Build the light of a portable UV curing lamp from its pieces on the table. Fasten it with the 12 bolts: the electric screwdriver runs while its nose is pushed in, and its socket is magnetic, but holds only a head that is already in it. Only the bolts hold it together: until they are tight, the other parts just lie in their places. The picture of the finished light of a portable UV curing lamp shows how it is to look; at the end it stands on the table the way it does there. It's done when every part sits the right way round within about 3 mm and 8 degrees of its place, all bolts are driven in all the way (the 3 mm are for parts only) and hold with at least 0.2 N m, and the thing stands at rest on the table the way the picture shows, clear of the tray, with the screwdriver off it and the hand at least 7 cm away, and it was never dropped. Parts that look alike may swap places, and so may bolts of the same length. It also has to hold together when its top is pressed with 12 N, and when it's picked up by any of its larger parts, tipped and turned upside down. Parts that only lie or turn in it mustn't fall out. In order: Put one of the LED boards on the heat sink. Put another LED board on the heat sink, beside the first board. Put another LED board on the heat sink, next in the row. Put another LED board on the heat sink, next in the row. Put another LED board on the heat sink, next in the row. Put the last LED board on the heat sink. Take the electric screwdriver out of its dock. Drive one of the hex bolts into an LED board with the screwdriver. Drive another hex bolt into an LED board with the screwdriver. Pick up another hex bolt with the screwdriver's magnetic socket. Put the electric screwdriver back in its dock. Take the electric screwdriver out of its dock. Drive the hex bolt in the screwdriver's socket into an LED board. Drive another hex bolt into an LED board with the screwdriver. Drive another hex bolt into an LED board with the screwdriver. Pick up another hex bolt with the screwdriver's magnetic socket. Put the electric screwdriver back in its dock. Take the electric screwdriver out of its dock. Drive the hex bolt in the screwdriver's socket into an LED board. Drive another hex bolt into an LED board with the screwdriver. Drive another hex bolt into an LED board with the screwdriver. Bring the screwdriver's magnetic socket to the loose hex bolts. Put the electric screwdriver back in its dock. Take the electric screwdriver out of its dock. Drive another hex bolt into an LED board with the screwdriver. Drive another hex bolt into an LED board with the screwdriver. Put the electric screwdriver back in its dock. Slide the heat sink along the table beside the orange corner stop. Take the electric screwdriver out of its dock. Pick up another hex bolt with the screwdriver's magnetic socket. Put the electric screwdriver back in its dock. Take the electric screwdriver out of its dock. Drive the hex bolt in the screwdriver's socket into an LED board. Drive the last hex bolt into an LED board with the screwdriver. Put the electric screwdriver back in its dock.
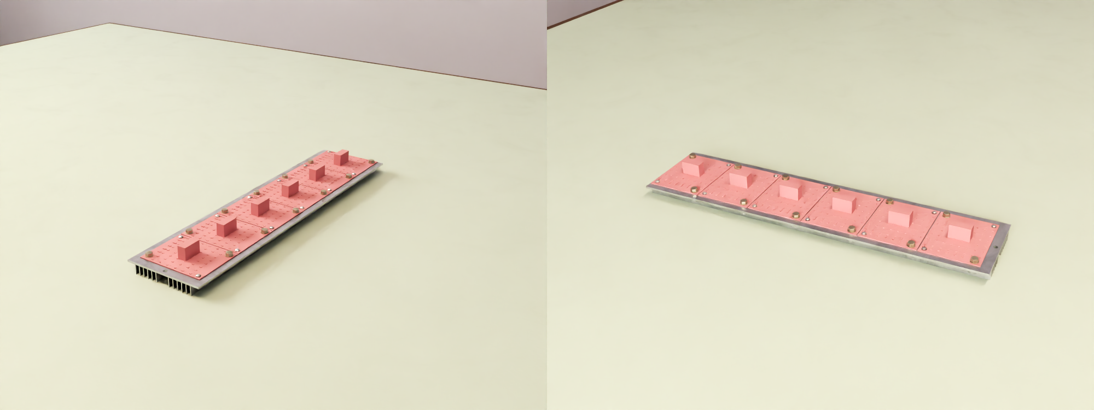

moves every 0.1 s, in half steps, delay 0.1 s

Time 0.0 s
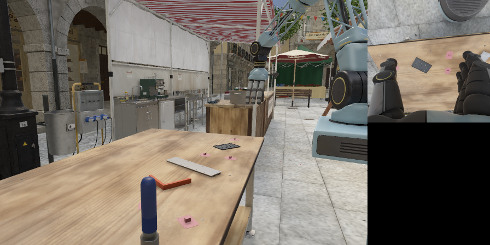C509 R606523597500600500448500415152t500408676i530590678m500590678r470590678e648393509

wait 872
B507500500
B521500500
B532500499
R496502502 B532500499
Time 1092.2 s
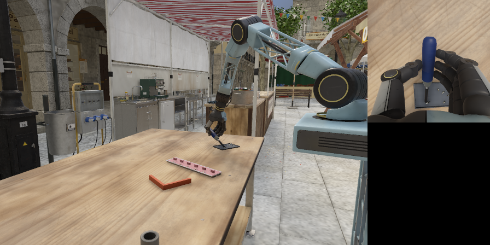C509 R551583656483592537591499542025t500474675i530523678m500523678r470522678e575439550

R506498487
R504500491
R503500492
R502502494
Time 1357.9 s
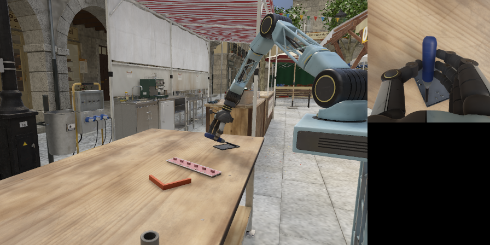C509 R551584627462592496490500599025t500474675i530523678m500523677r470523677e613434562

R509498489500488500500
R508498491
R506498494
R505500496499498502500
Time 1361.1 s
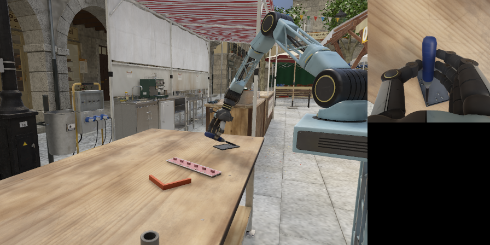C509 R549582624462592492481500598025t500474675i530523678m500523678r470523678e614432561

hold
hold
hold
R501498498
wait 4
R500498500501500498500
hold
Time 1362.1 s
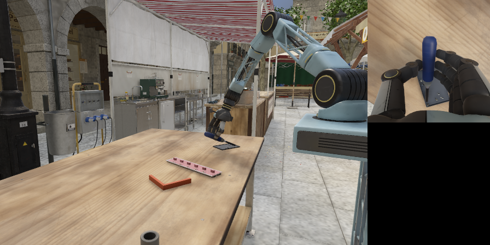C509 R549582623462592492481500598025t500474675i530523678m500523678r470523678e614432561

hold
hold
hold
hold
hold
hold
hold
hold
hold
hold
hold
hold
hold
hold
hold
Rt500523491
hold
hold
hold
hold
hold
hold
hold
hold
Rr500486495
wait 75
R502498501
R502498508500506500500
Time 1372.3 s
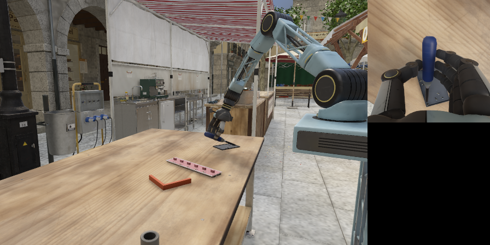C509 R549582623462592493481500598025t500474675i530523678m500523678r470523678e613432561

R504498519499512502500
R504500534500522500500
R508500546500532500500
R508502546500532500500
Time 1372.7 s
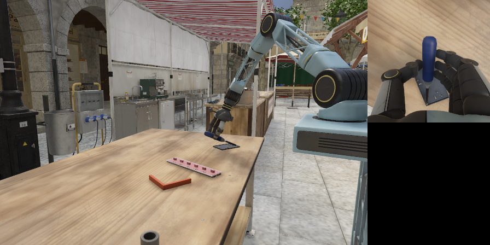C509 R550582629461592497493500600025t500474675i530523678m500523678r470523678e613433562

R512504539501528498500
R510506525503518499500
R508508510
R509506501
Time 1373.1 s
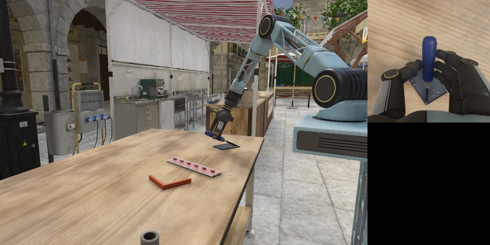C509 R552583636461592504510500600025t500474675i530523678m500523678r470523678e611434562

R510504499
R508500496
R507500497
R508502498
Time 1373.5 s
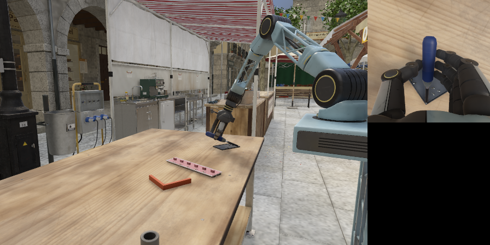C509 R553584636462592504510500600025t500474675i530523678m500523677r470523677e612435563

R510504499
hold
R508502498
R510502499
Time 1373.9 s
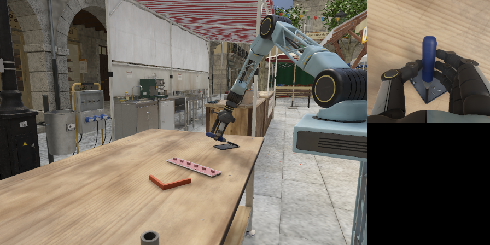C509 R554585636462592504510500600025t500474675i530523678m500523677r470523677e613435563

hold
R507502500
hold
hold
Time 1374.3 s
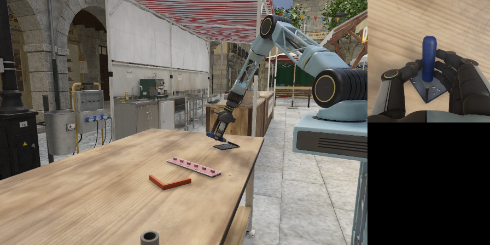C509 R554585636462592504510500600025t500474675i530523678m500523677r470523677e613435563

hold
hold
hold
hold
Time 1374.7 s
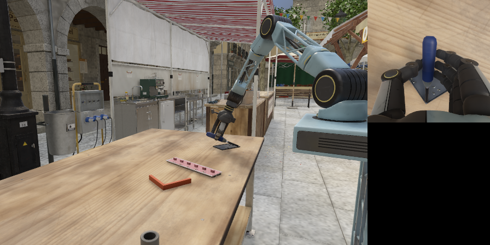C509 R554585636462592504510500600025t500474675i530523678m500523677r470523677e613435563

hold
hold
R504500501
R502498501
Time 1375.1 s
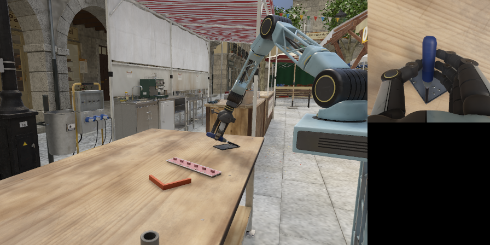C509 R554585636462592504510500600025t500474675i530523678m500523678r470523677e613435563

R497494501
R491490499
R483486501
R474482502
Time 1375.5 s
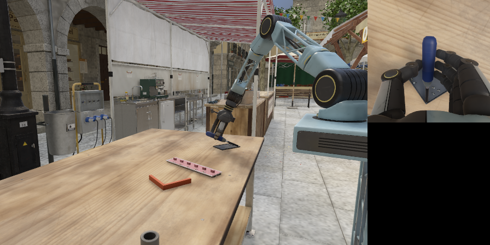C509 R553584636462592504510500599025t500474675i530523678m500523677r470523677e612434563

R476484503
R484490502
R493494500
R497496501
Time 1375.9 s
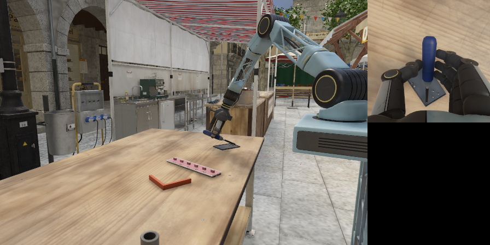C509 R549581637462592504510500600025t500474675i530523678m500523677r470523677e610434562

hold
hold
hold
hold
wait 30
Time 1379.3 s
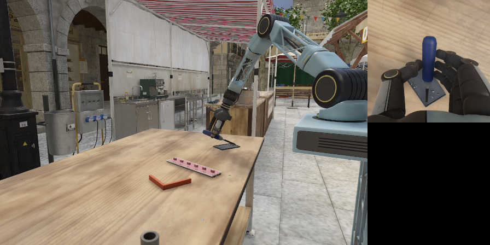C509 R548581637461592504510500600025t500474675i530523678m500523677r470523677e609434562

hold
hold
hold
hold
hold
hold
hold
hold
hold
hold
hold
hold
hold
Rt500524490
hold
hold
hold
hold
hold
hold
hold
hold
hold
hold
hold
hold
hold
hold
hold
hold
hold
hold
hold
hold
hold
hold
hold
hold
hold
hold
hold
hold
hold
hold
hold
hold
hold
hold
hold
hold
hold
hold
hold
hold
hold
hold
hold
hold
hold
hold
hold
hold
hold
hold
hold
hold
hold
hold
hold
hold
hold
hold
hold
hold
hold
hold
hold
hold
hold
hold
hold
Rr500487496
hold
hold
hold
hold
hold
hold
hold
hold
hold
hold
hold
hold
hold
hold
hold
hold
hold
hold
hold
hold
hold
hold
hold
hold
hold
hold
Rr500486495
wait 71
Ri500487495
hold
hold
Ri500487496
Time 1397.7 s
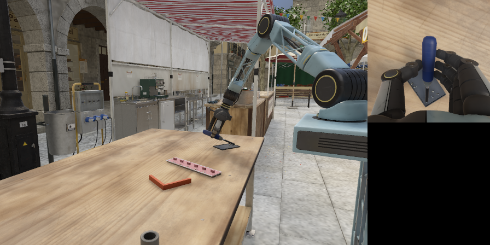C509 R548581637461592504510500600025t500474675i530523677m500523678r470523678e609434562

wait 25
Rm500487495
hold
hold
hold
hold
hold
hold
hold
hold
hold
hold
hold
hold
hold
R501496498
R500488493
R495476485501498503500
R488460471501494506500
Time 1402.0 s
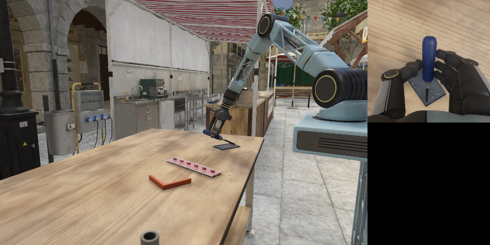C509 R548581636461592504510500600025t500474675i530523678m500523677r470523678e609433561

R479448452499492509500
R468442436500488514500
R465446422500482519500
R467454411498478525500
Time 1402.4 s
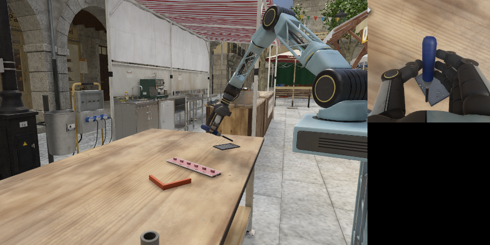C509 R543571627455589502504500600025t500474675i530523678m500523677r470523678e615425556

R470460404497474529500
R477462401495472533500
R481464401492472533500
R484470408491472532500
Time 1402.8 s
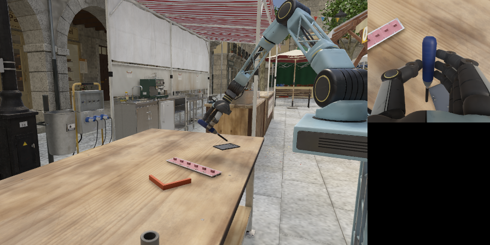C509 R537562606439579492486499599025t500474675i530523678m500523677r470523678e632422555

R483476412489472531500
R483478417486472532500
R486478419486472532500
R491480420486472529500
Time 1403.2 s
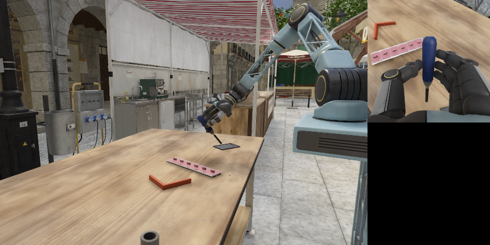C509 R533556587427563474467500594025t500474675i530523678m500523677r470523678e648428560

R496486418486474529500
R499490421484474528500
R503490423482474527500
R499492421482474524500
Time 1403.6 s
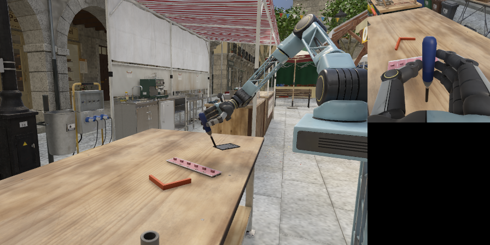C509 R531552569422544454449500586025t500474675i530523678m500523677r470523678e657438566

R495494420480474523500
R492496425480474523500
R490498431480476523500
R489500437480476520500
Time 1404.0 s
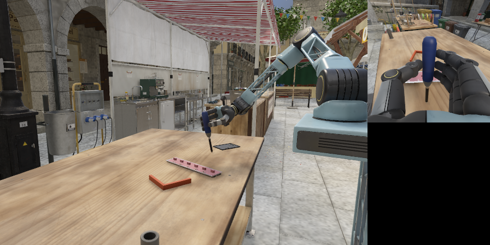C509 R531550552427523436434501575025t500474675i530523678m500523677r470523678e659452573

R490506443482478517500
R490514450484482513500r500486495
R488524456487488508500
R490530465492492504500
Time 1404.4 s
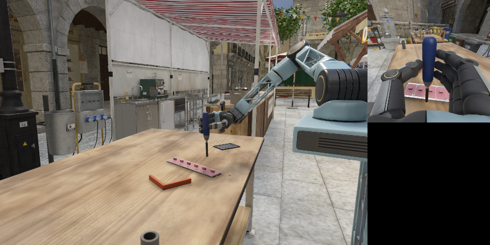C509 R529551540436505423423501564025t500474675i530523678m500523677r470523677e654467580

R494526472495494504500
R498518482
R498510492
R499504497
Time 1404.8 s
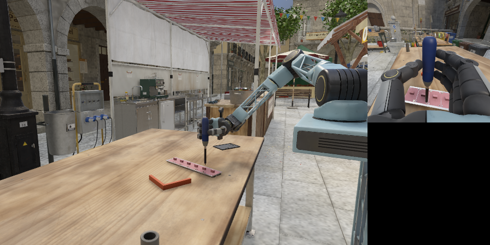C509 R527557534440500420420502560025t500474675i530523678m500523677r470523677e651476583

hold
hold
hold
hold
hold
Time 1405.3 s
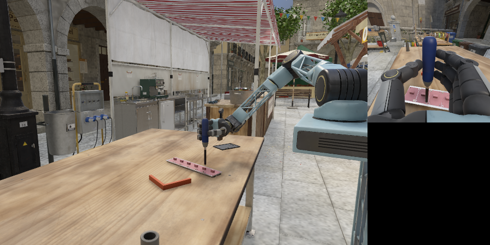C509 R527557533440500420420502560025t500474675i530523678m500523677r470523677e651476583

hold
hold
hold
hold
hold
hold
hold
hold
hold
hold
hold
hold
hold
hold
hold
Rm500488496
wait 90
Ri500488496
hold
hold
hold
hold
hold
hold
hold
hold
hold
hold
hold
hold
hold
hold
hold
hold
hold
Rt500525490
hold
hold
hold
hold
hold
hold
hold
hold
hold
hold
hold
hold
hold
hold
hold
hold
hold
hold
hold
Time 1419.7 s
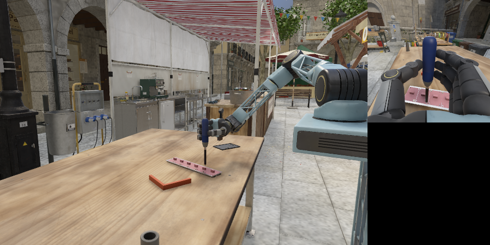C509 R527557533440500420420502560025t500474675i530523678m500523677r470523677e651476583

hold
hold
hold
hold
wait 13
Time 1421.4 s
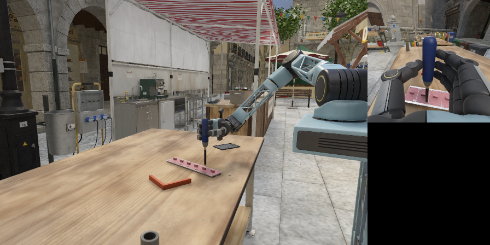C509 R527557533440500420420502560025t500474675i530523678m500523677r470523677e651476583

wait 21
Rm500489497
hold
hold
Rm500488496
hold
hold
hold
R501500498
R499502497
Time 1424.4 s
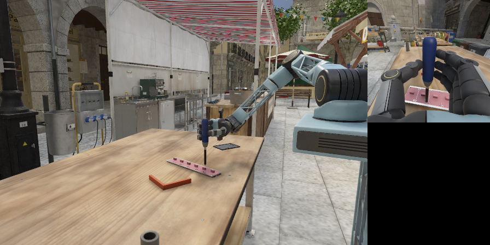C509 R527557533440500420420502560025t500474675i530523678m500523677r470523677e651476583

R498502499
R497504501
R499504502
R500506500
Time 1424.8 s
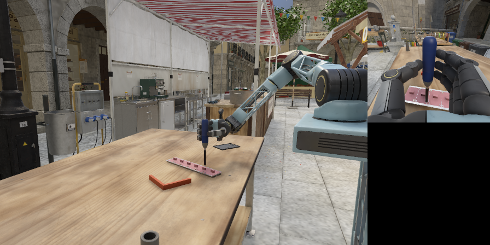C509 R527558533440500420420502560025t500474675i530523678m500523677r470523677e650477583

R500506500
R501506498
R499504497
R498504499
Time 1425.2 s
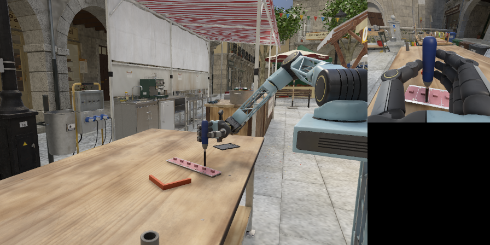C509 R527560533440500420420502560025t500474675i530523678m500523677r470523677e650478583

R500504500
R500498500
hold
hold
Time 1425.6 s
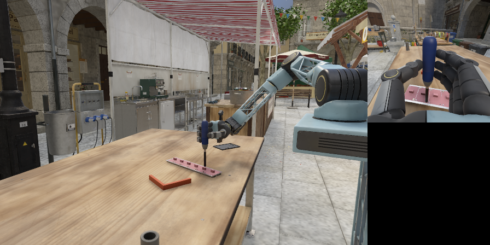C509 R527560533440500420420502560025t500474675i530523678m500523677r470523677e650478583

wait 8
R500502500
R500504500
R501506498
hold
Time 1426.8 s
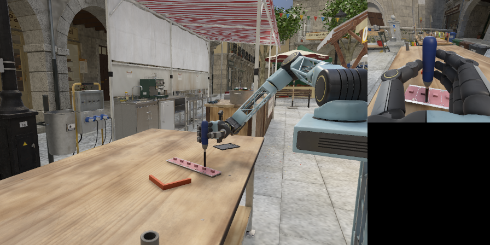C509 R526560533440500420420502560025t500474675i530523678m500523677r470523677e650479583

hold
R500504500
hold
hold
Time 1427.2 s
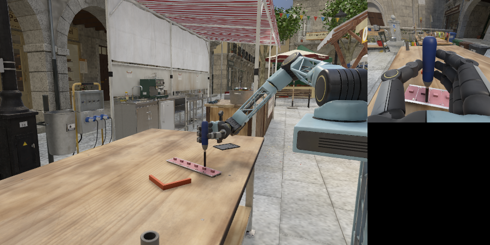C509 R527561533440500420420501560025t500474675i530523678m500523677r470523677e650479583

R502504501
hold
R500506500
hold
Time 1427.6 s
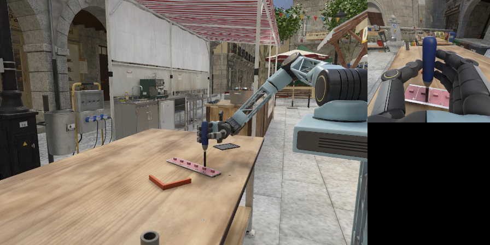C509 R527561533440500420420501560025t500474675i530523678m500523677r470523677e650479583

R500504500
hold
hold
R500506500
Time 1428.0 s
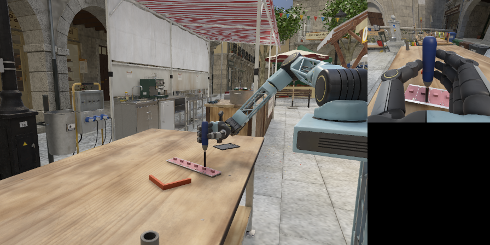C509 R527561533440500420420501560025t500474675i530523678m500523677r470523677e650479583

hold
hold
hold
hold
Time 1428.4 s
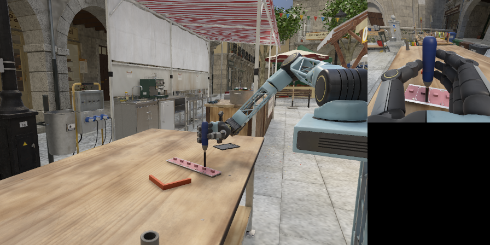C509 R527561533440500420420501560025t500474675i530523678m500523677r470523677e650479584

hold
hold
R500506500
hold
